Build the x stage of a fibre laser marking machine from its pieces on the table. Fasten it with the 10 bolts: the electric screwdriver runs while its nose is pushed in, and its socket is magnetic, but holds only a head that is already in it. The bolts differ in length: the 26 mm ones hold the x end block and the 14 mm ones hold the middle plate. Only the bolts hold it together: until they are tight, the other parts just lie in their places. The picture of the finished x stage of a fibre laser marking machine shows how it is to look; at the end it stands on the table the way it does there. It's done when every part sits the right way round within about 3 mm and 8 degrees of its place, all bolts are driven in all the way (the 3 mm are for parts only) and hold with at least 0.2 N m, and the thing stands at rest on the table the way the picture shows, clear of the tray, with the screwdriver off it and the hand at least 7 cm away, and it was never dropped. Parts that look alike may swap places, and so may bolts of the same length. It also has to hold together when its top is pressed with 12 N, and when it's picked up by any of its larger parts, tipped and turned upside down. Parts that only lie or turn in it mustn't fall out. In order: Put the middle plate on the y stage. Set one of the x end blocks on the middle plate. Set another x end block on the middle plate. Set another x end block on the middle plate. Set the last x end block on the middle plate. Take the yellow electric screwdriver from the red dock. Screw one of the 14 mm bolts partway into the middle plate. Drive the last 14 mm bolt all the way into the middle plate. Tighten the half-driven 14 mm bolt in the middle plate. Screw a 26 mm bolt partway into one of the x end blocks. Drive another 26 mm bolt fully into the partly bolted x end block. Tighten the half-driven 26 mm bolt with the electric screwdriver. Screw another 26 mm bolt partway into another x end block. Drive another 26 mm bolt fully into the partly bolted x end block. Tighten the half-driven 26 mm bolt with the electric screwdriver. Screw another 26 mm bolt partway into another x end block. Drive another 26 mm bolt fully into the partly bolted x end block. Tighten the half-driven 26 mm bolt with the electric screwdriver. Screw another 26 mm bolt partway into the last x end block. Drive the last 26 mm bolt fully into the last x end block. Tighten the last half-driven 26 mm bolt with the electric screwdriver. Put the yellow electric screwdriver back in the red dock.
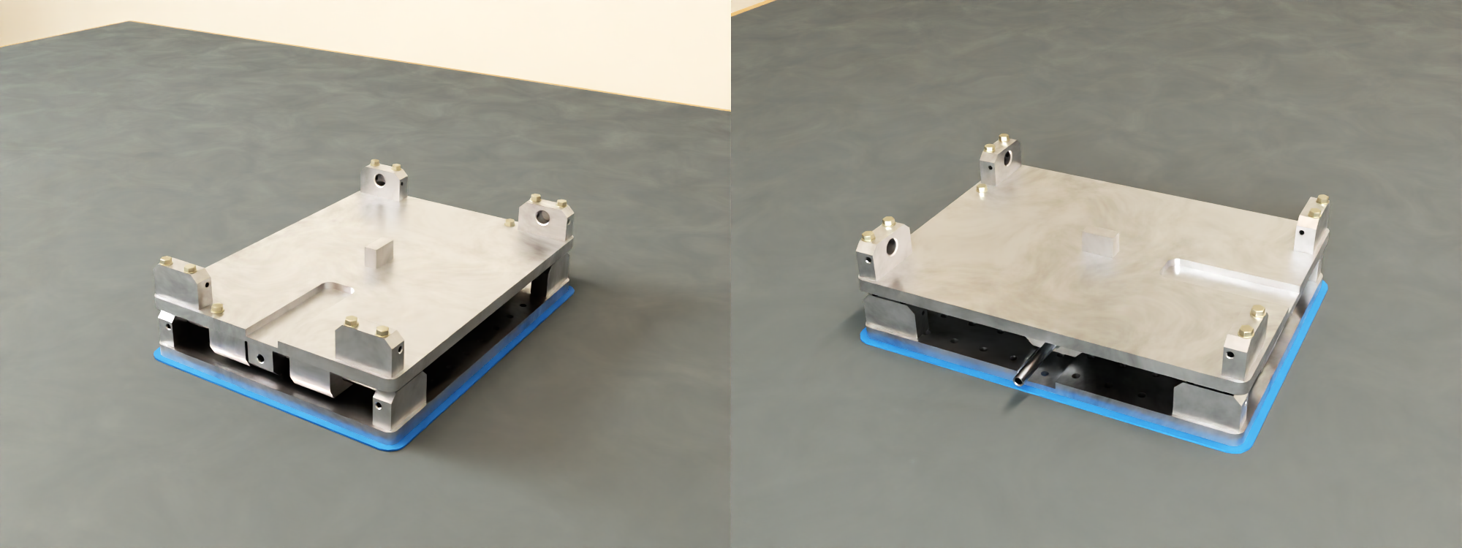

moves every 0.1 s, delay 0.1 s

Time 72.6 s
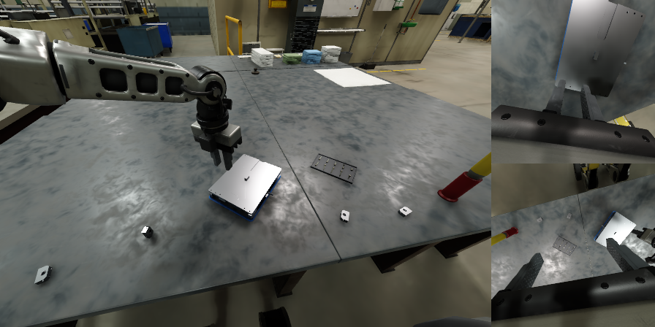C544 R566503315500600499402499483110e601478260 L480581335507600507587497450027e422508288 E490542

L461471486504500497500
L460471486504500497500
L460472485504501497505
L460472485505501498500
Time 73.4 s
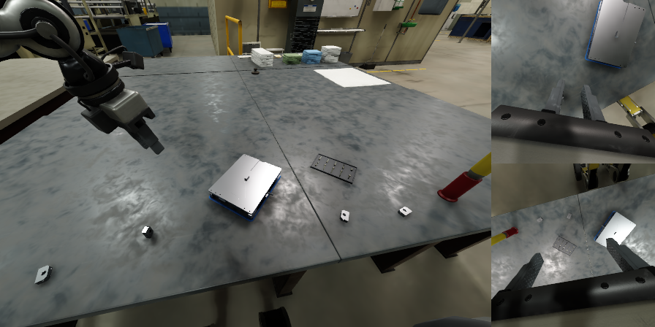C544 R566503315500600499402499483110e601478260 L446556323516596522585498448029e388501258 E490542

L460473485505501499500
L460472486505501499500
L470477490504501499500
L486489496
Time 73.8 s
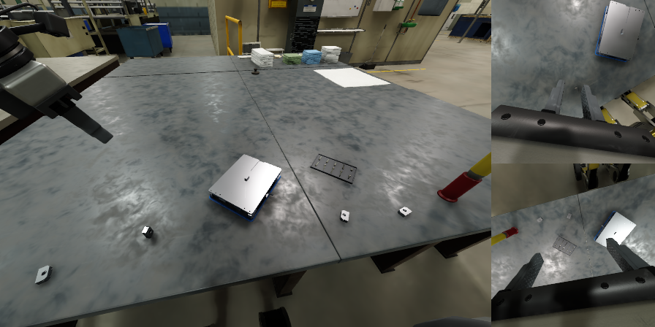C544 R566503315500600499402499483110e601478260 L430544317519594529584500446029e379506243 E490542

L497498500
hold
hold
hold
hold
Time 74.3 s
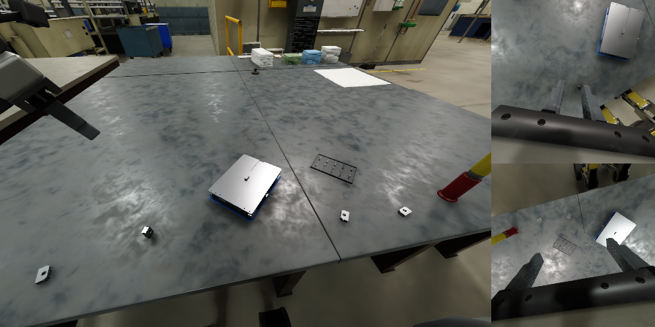C544 R566503315500600499402500483110e601478260 L429544317518594529584500446029e379506242 E490542

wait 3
R501500500500502500500
R503501500500505501500
R505502501500507501500
R507502501501510502500
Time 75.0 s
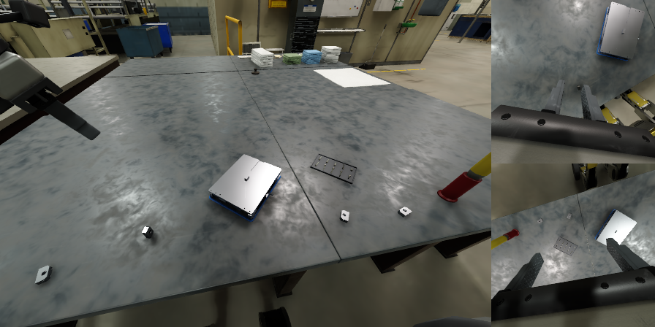C544 R568503315499600499401499489110e602478259 L429544317518594529584500446029e379506243 E490542

R508502501501513502500
R510503501500516503500
R511505502500518503500
R513505502500520504500
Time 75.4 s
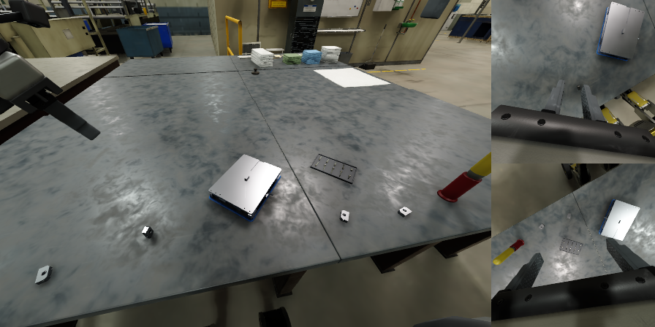C544 R572505316495600501401495512110e604480257 L429544317518594529584500446029e379506243 E490542

R514506501500523504500
R515507501500525505500
R516509502499527506500
R517510502498529506500
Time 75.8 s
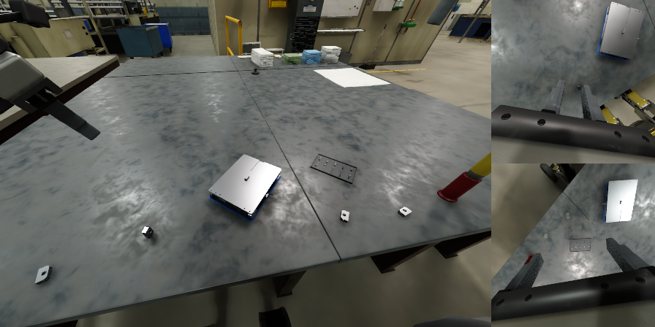C544 R578508317488599504413487548110e609484254 L429544317518594529584500446029e379506243 E490542

R517511502497531507500
R517512502497533508500
R518514502496534508500
R517516502495535509500
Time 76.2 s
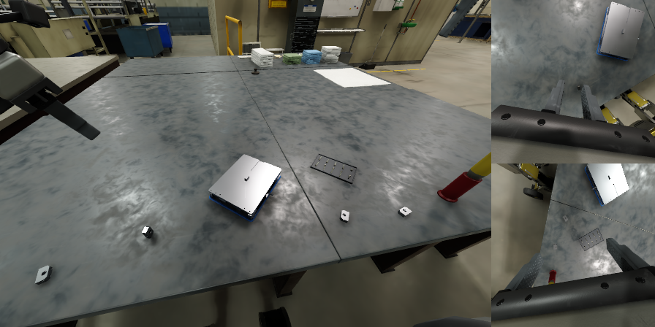C544 R586513318479597507449483584110e614489250 L429544317518594529584500446029e379506243 E490542

R516518502493536510500
R515520503491536510500
R513521504490537511500
R512522503489538511500
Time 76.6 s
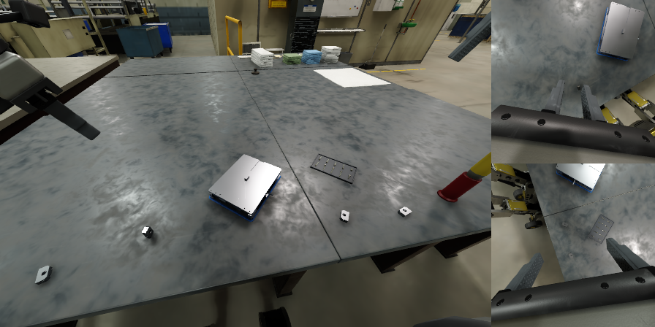C544 R592522319468594510504491600110e618495246 L429544317518594529584500446029e379506242 E490542

R510524503488537512500e511520494
R508525504487537512500e511523497
R506526505485536512500e509521498
R503526505484535513500e508519499
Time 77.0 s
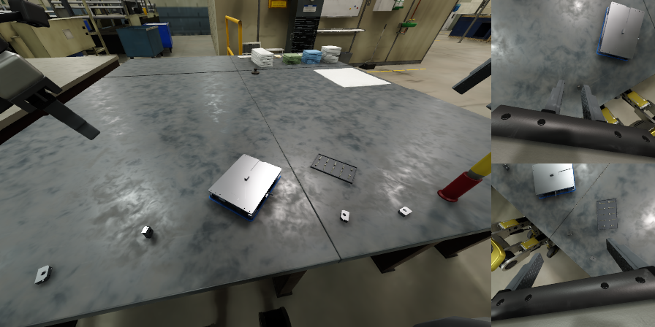C544 R596533321457589512556516581110e623504245 L429543317518594529584500446029e379506243 E490542

R500526506483535513500e508520500
R498527506481534513500e507520502
R495527506480532513500e506520503
R492527506479531512500e505520504
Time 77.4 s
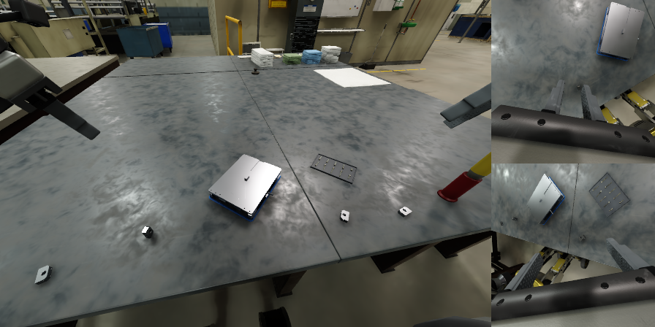C544 R595545323446583513580547536110e626513245 L429544317518594529584500446029e379506243 E490542

R490526507479530511500e504519505
R488525507478529511500e503518506
R487524507477527511500e503517507 Le501497499
R485523506477525510500e502516508
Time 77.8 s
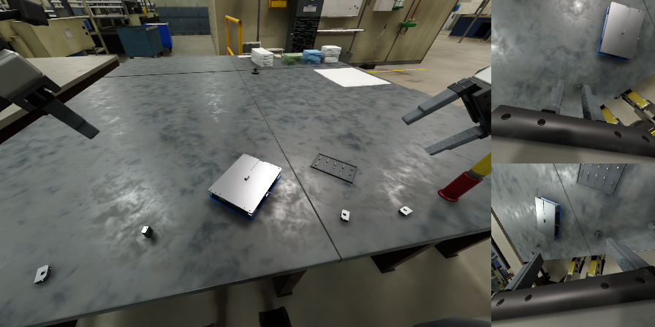C544 R590555326437577511575564482110e627521248 L429543317518594529584500446029e379505242 E490542

R483522506478524509500e501515508
R482521506478522508500
R482519505478521507500
R482517505479520507500e500512509
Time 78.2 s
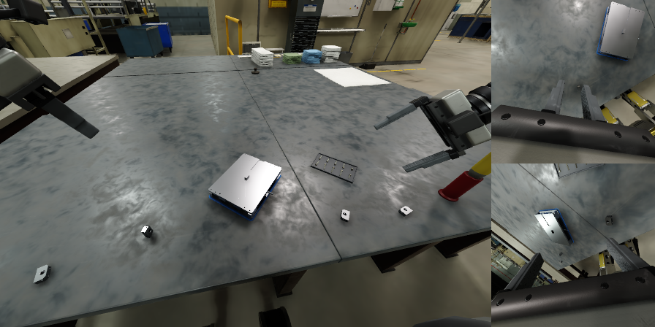C544 R582564329431572509553558438110e627526252 L429543317518594529584500446029e379505242 E490542

R482516504479518506500
R482514504480516505500
R483513503481515504500
R483512502483514503500
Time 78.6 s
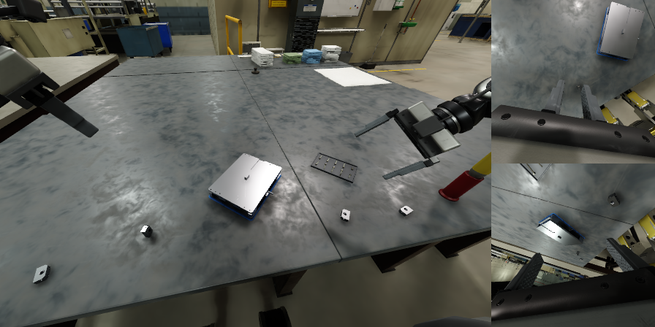C544 R575570330427568505529538412110e627531256 L429542317518594529584500446029e379505242 E490542

R484511502484513503500e498505508
R485510502485511503500
R487509502486510502500e498503508
R489508501488509501500
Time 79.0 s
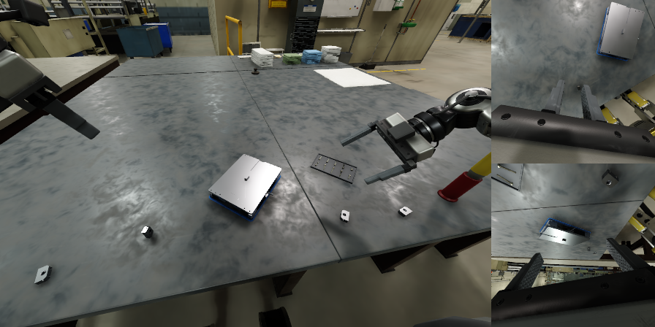C544 R568576331425566502512517402110e626535260 L429544317518594529584500446029e379505242 E490542

R490506500490507501500
R491505500491506501500
R493504501493505501500e499500504
R495503501495504501500 Le501503500
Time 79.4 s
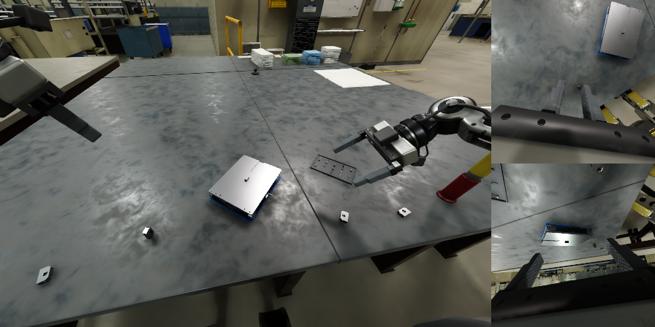C544 R564580331424566501502503400110e625537262 L429545317518594529584500446029e379506242 E490542

R497502500497502500500e500499502
R498501500498501500500 Le501502500
Re500495501
Le500503500
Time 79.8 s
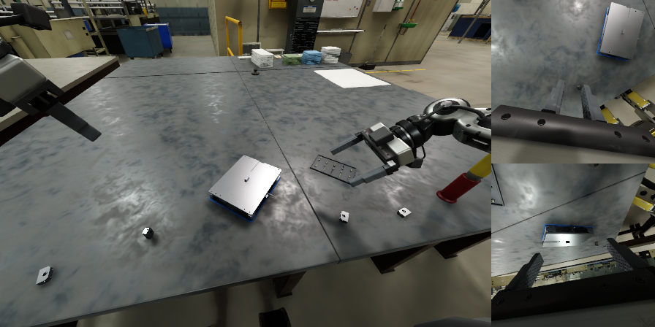C544 R563580331424565500500499400110e625537263 L429545317518594529584500446029e379505242 E490542

Re500496500
Le501504500
R500499500e500497500
Le500502500
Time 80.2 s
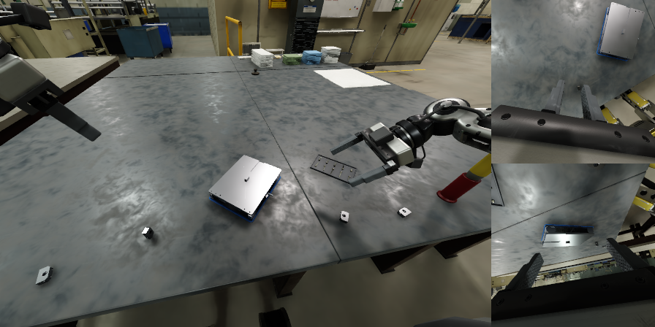C544 R563580332424565500500500400110e625537263 L429544317518594529584500446029e379505242 E490542

Re500496500
R500502500500500500483
R500509500
R500520500500500500474
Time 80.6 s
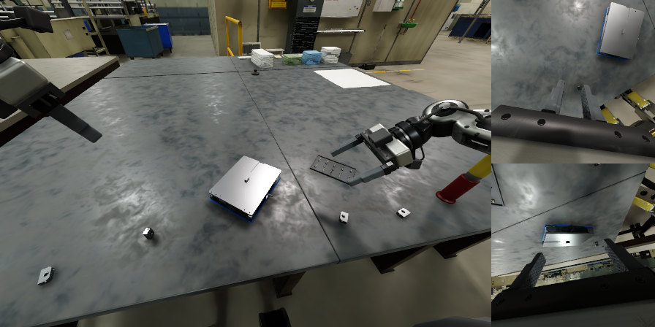C544 R563582332424565500500500400093e625537263 L429545317518594529584500446029e379506242 E490542

R500524500
R500525500500500500484
R500525499
R501524500500500499494
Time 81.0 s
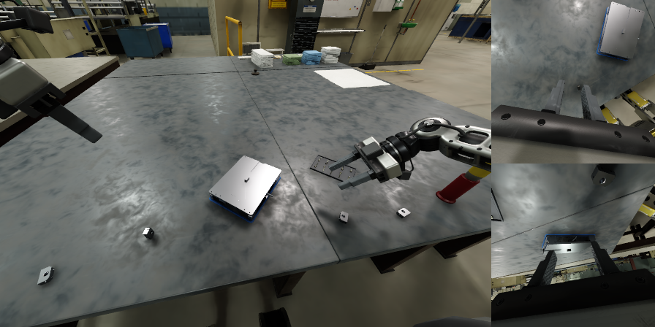C544 R563593332424565500500500400060e624540264 L429545317518594529584500446029e379506242 E490542

R501523500
R499524500
R499525500
R500524500
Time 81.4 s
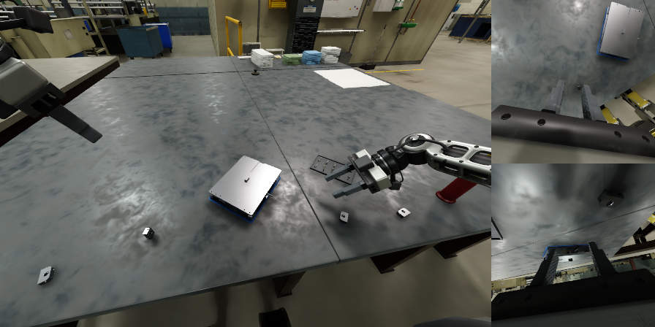C544 R563604332425566500500500400054e623544266 L429545317518594529584500446029e379506242 E490542

R500515500
R500505500
hold
hold
hold
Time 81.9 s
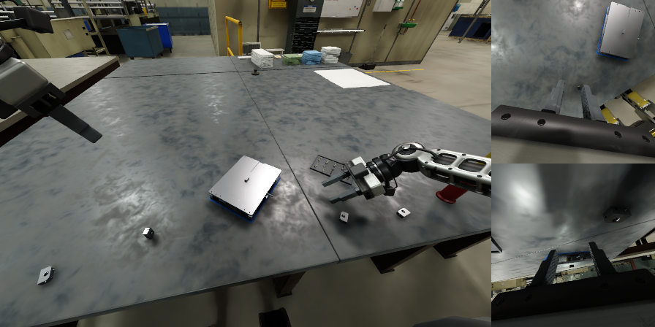C544 R563608332425566500500500400054e623545267 L429545317518594529584500446029e379506242 E490542

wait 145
R500499500500498500500
R500494497500488500500
R500489494500478500503
R500487493500473499500
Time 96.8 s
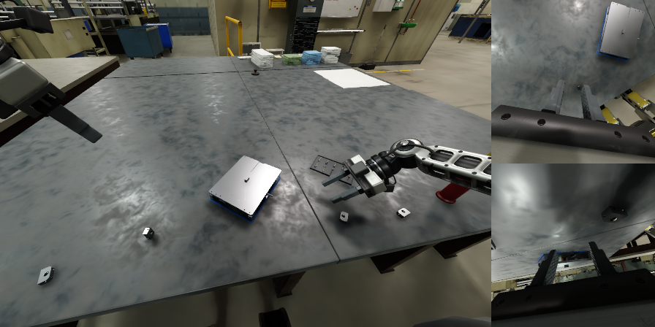C544 R563605330426566487517500401056e621548270 L429545317518594529584500446029e379506242 E490542

R500487493500472499495
R501487492500472499500
R502487492500473499500
R503487493500473499500
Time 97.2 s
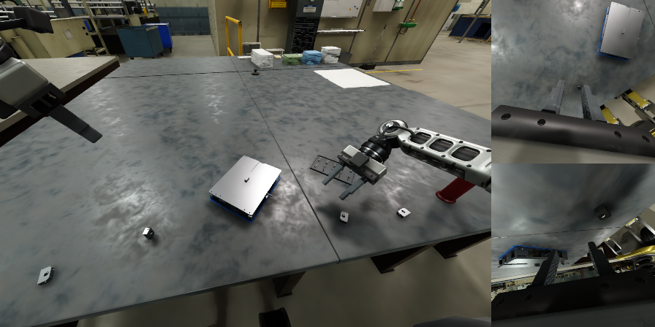C544 R564599327438567459556500417051e614551280 L429545317518594529584500446029e379506242 E490542

R503487493500472500500
R502488492500472500500
R502489492500472499503e487491519
R503490491501472499500e490481518
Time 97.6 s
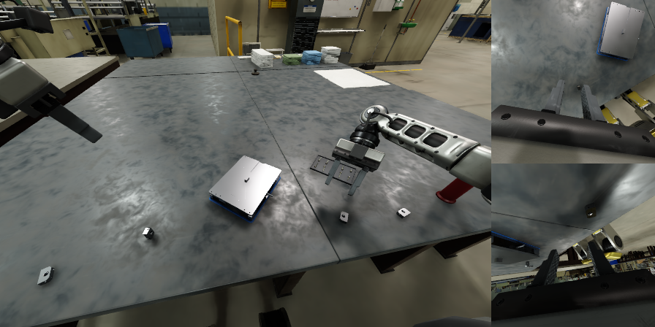C544 R565594324461567437585500447054e608550290 L429545317518594529584500446029e379506242 E490542

R503490490501473500495e491474516
R503494489500473500500e491473514
R502497489500473500500e490476513
R502500490501473500500e490481511
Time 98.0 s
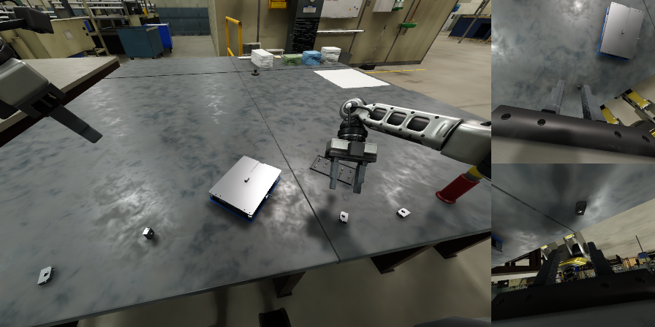C544 R566591319490568427599500486049e604540296 L429545317518594529584500446029e379506242 E490542

R503503491501472500500e490485510
R503507493501472499500e489490510
R503508496501473500503e488489510
R503510497501473500500e486484511
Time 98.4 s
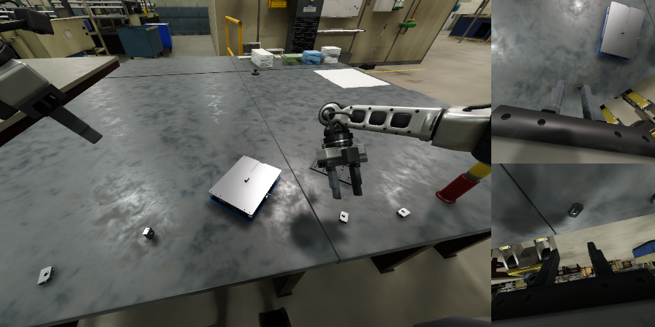C544 R567594316520569431596500528052e599535300 L429546317518594529584500446029e379506242 E490542

R504513498501473500496e484484511 Le500503500
R503513500500473500500
R503513501500473500500
R503513500501473501500
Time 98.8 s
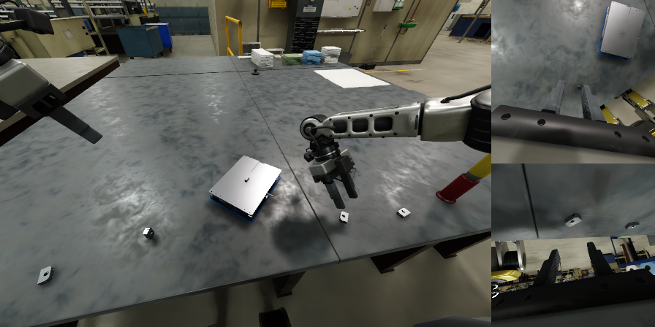C544 R569599316547569445576500565048e593530304 L429545317518594529584500446029e379506242 E490542

R502514500501475501500e494499504
R501514501500480501500 Le500500500
R501514501500484500500e494503503
R500509501500491500500
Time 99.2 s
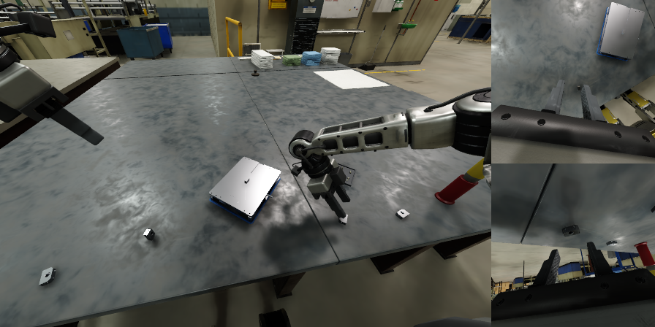C544 R570605316561570463552500586048e591531305 L429545317518594529584500446029e379506242 E490542

R499501501
hold
hold
hold
hold
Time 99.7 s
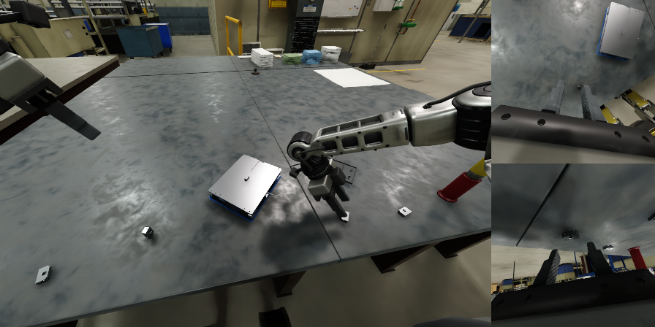C544 R569605316562570464550500587048e590530306 L429544317518594529584500446029e379505242 E490542

hold
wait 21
R501501500500500500503
R502507499
R503512498501500500494
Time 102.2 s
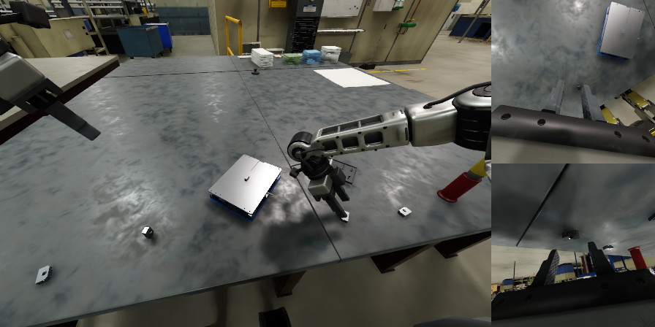C544 R570606316561570464550500587051e590530306 L429544317518594529584500446029e379505242 E490542

R504513498
R504511498
R503509498
R502508499
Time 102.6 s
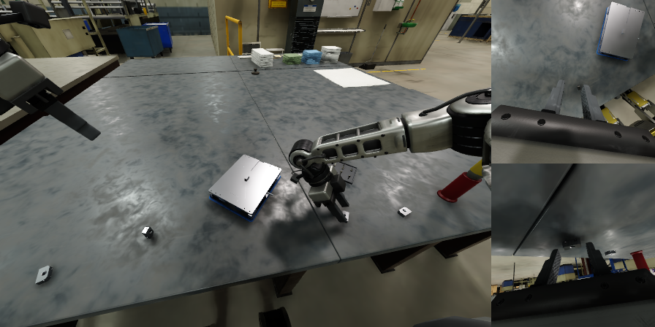C544 R571611315562571465550500587045e591533305 L429544317518594529584500446029e379505242 E490542

R502507499
R501505499
hold
R500501500500500500460
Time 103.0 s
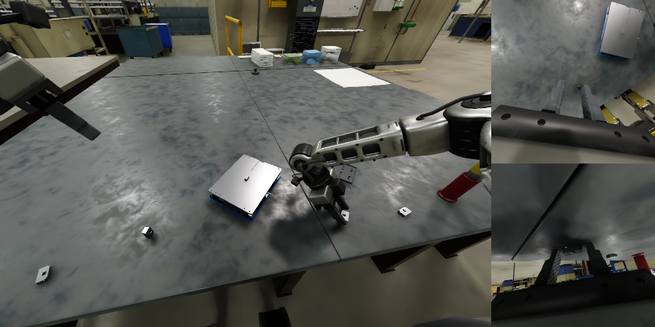C544 R572613315562571465550500587045e591534306 L429544317518594529584500446029e379505242 E490542

R500501500500500500460
R501502501500500500468
hold
hold
